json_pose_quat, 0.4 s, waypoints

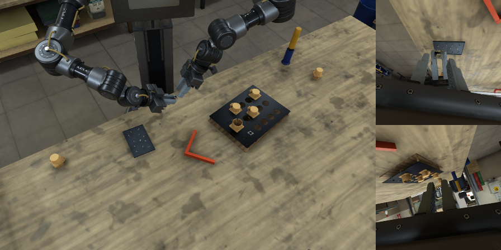R 484 16 171, -31 78 -55, -95 -27 15, 13. L 480 51 213, 0 -50 -87, 100 0 0, 34. Base. Camera 1264 -92 1047, -58 13 -80, 19 98 3
{"right": {"position": [0.484, 0.016, 0.171], "rotation": [0.229, -0.679, 0.561, 0.415], "gripper": 0.013}, "left": {"position": [0.480, 0.051, 0.213], "rotation": [0.184, 0.683, 0.683, -0.182], "gripper": 0.034}, "base": [0.000, 0.000, 0.000]}

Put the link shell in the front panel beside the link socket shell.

{"right": {"position": [0.484, 0.015, 0.171], "gripper": 0.000}, "left": {"position": [0.482, 0.036, 0.189], "rotation": [0.207, 0.695, 0.665, -0.180]}}
